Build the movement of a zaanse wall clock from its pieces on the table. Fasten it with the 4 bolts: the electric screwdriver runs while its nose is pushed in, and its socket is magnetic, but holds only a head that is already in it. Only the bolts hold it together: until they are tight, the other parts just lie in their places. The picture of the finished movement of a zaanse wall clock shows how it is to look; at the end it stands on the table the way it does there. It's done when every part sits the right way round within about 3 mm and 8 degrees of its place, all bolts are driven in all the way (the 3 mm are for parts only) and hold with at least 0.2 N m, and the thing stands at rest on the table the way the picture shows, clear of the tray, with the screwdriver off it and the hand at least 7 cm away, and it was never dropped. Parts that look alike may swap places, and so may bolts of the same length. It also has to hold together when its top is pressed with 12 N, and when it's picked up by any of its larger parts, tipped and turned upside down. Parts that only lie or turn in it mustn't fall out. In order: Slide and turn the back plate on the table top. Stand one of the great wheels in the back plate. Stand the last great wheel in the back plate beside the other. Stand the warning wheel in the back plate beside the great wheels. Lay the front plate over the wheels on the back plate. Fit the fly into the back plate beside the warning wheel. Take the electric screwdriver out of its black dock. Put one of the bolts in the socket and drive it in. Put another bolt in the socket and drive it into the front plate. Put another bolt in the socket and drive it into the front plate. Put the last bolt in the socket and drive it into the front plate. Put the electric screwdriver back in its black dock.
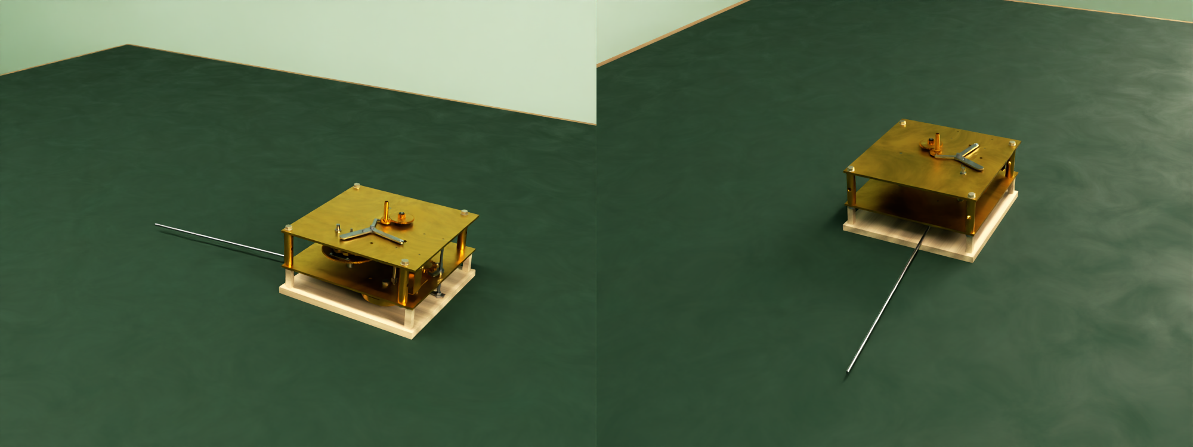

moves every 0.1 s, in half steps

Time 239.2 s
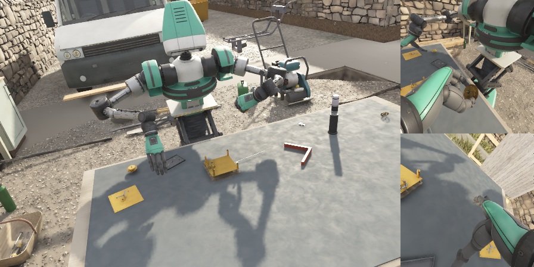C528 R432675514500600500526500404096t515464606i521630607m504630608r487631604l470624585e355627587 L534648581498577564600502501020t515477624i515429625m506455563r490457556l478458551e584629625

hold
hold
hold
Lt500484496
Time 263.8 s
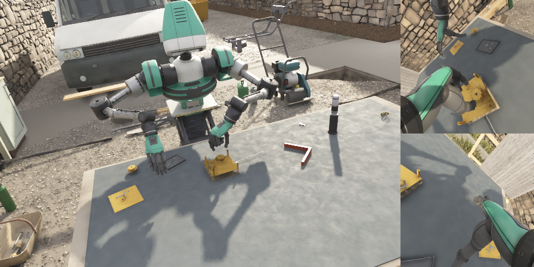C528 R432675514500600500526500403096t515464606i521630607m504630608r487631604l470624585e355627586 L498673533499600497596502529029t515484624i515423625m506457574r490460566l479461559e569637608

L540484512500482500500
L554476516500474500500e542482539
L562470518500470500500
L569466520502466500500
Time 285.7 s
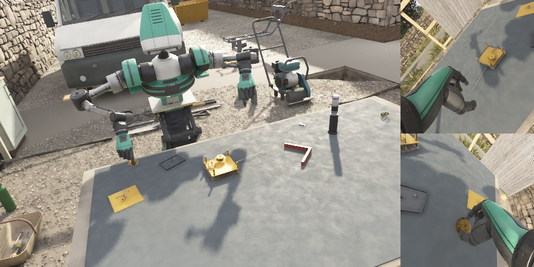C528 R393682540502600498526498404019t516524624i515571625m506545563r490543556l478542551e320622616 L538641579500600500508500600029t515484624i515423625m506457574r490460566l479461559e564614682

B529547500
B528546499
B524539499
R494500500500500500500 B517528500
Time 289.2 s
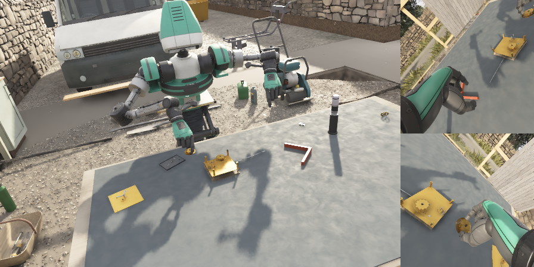C528 R467665523500600499542499409019t515524624i516570625m506545563r490543556l478542551e379638582 L563642571500600500508500600029t515484624i515423625m506457574r490460566l479461559e588614674

R608500482498490500500
R610502482500490500500t502516496
R608510482500490500500
R599516484499492498500
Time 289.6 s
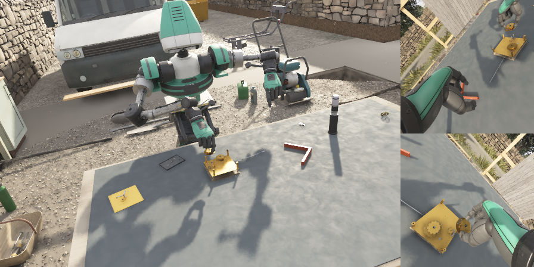C528 R489666520499600500548500412019t515524624i516570625m506545563r490543556l478542551e399638576 L563642571500600500508500600029t515484624i515423625m506457574r490460566l479461559e588614674

R582526486499494498500e568496492
R563532489499496498500
R539540491
R519546497
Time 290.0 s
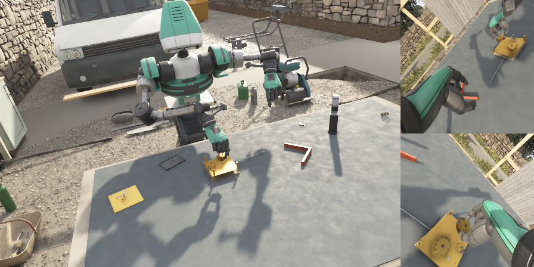C528 R501673518500600500550500414019t515524624i516570625m506545563r490543556l478542551e412638575 L563642571500600500508500600029t515484624i515423625m506457574r490460566l479461559e588614674

R507544498
R502538499
R500526500
R498518500
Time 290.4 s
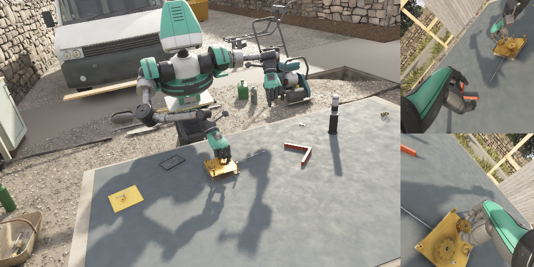C528 R502680518501600499550499414019t515524624i516570625m506545563r490543556l478542551e413641577 L563642571500600500508500600029t515484624i515423625m506457574r490460566l479461559e588614674

R498508500
hold
hold
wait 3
Rt503516496
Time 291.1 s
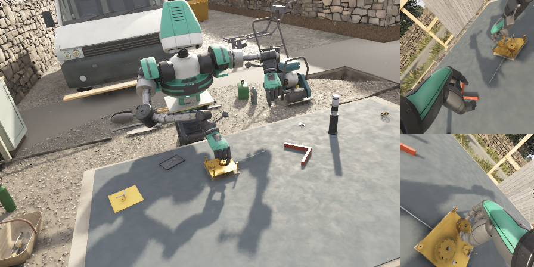C528 R501681517501600499550499414019t515524624i516570625m506545563r490543556l478542551e412642577 L563642571500600500508500600029t515484624i515423625m506457574r490460566l479461559e589614674

hold
hold
Rt501516496i501485496
hold
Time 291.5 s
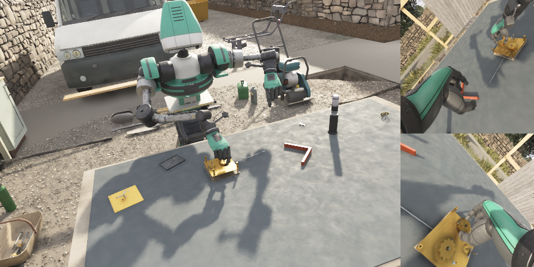C528 R501681517501600499550499414019t516523624i515570625m506545563r490543556l478542551e412642577 L563642571500600500508500600029t515484624i515423625m506457574r490460566l479461559e589614674

hold
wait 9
Rt500516496
hold
hold
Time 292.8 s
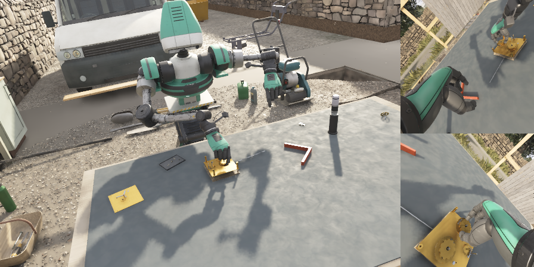C528 R501681517501600499550499414019t515524624i514570625m506545563r490543556l478542551e412642577 L563642571500600500508500600029t515484624i515423625m506457574r490460566l479461559e589614674

hold
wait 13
R500500500498500501500
R502506500
R502510500496498501500
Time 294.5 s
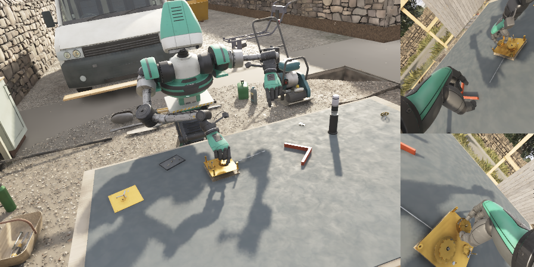C528 R502682517500600498550498414019t515524624i514570625m506545563r490543556l478542551e413642577 L563642571500600500508500600029t515484624i515423625m506457574r490460566l479461559e589614674

R500510502
R498506501498500501500
hold
R500502500
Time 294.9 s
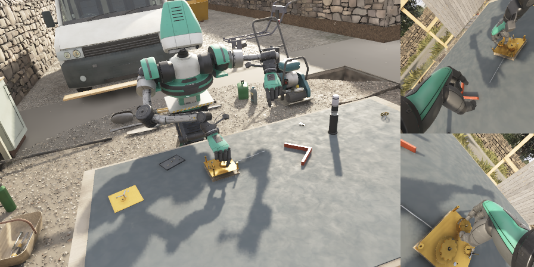C528 R501683517499600496551497414019t515524624i514570625m506545563r490543556l478542551e412642577 L563642571500600500508500600029t515484624i515423625m506457574r490460566l479461559e589614674

hold
R500502500
hold
hold
hold
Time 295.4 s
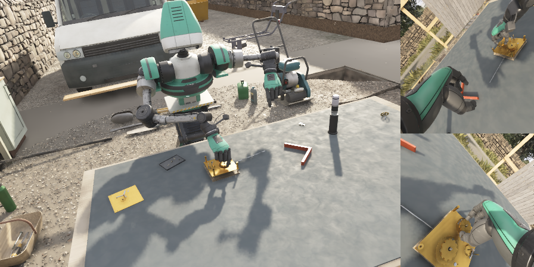C528 R502684517499600496551497414019t515524624i514570625m506545563r490543556l478542551e413643578 L563642571500600500508500600029t515484624i515423625m506457574r490460566l479461559e589614674

R500500502
hold
R498502501
hold
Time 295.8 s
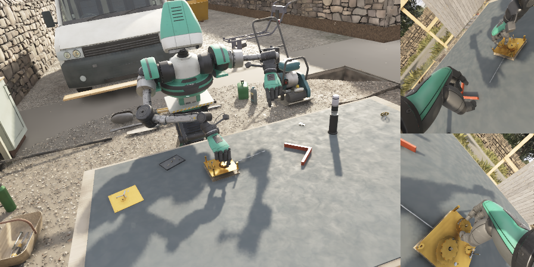C528 R501684517499600496551497414019t515524624i514570625m506545563r490543556l478542551e412643578 L563642571500600500508500600029t515484624i515423625m506457574r490460566l479461559e589614674

hold
R498502500i503484496
R499502498
R500502498
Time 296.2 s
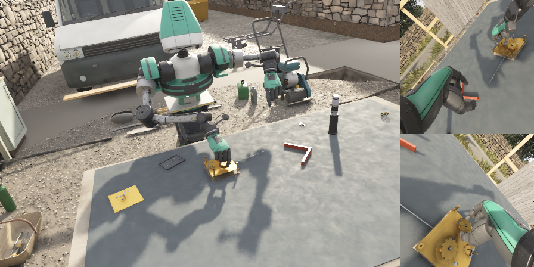C528 R501684517499600496551497414019t515524624i515569625m506545563r490543556l478542551e412643578 L563642571500600500508500600029t515484624i515423625m506457574r490460566l479461559e589614674

Ri502485496
hold
hold
hold
hold
hold
hold
Rt502517496
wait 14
Rt503517496
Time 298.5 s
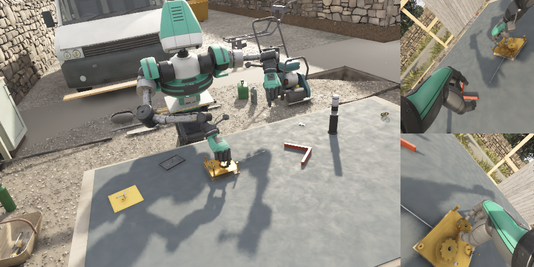C528 R501684517499600496551497414019t515524624i516569625m506545563r490543556l478542551e413643578 L563641571500600500508500600029t515484624i515423625m506457574r490460566l479461559e589614674

hold
hold
hold
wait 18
R502500500
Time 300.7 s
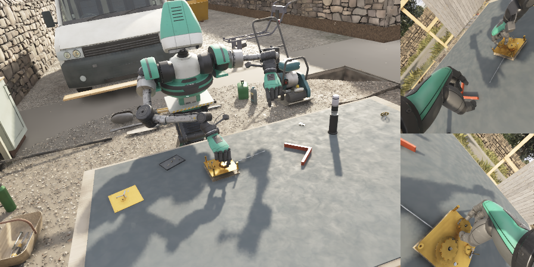C528 R501684517499600496551497414019t515523624i516569625m506545563r490543556l478542551e413643578 L563641571500600500508500600029t515484624i515423625m506457574r490460566l479461559e589614674

hold
R504498501
hold
hold
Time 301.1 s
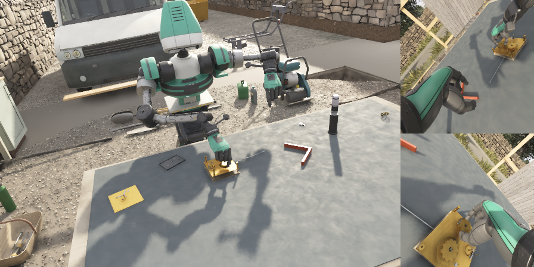C528 R502684517499600496551497414019t516523624i516569625m506545563r490543556l478542551e413643578 L563642571500600500508500600029t515484624i515423625m506457574r490460566l479461559e589614674

hold
hold
R498500500
R499502498
hold
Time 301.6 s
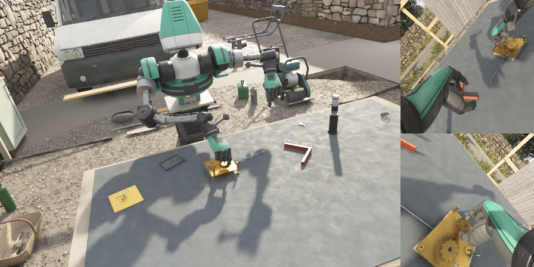C528 R502684517499600496551497414019t516523624i516569625m506545563r490543556l478542551e413643578 L563641571500600500508500600029t515484624i515423625m506457574r490460566l479461559e589614674

R502502500
hold
R500502502
R497502503
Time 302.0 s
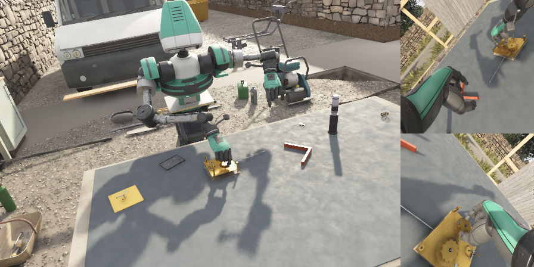C528 R502684517499600496551497414019t516523624i516569625m506545563r490543556l478542551e413643578 L563642571500600500508500600029t515484624i515423625m506457574r490460566l479461559e588614674

R496502501
hold
R496504499t501517496
R498504500
